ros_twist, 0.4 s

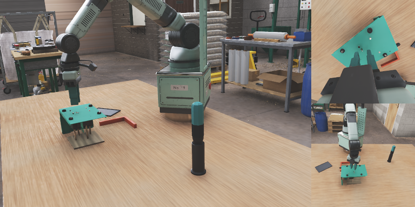R 358 371 172, 0 0 -100, 35 -94 0, 24. Camera -294 1335 479, 30 -91 -29, -95 -30 -5

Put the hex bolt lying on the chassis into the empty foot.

twist: {linear: {x: -0.021, y: 0.002, z: -0.064}, angular: {x: -0.01, y: 0.00, z: 0.11}}
gripper: {position: 0.027}
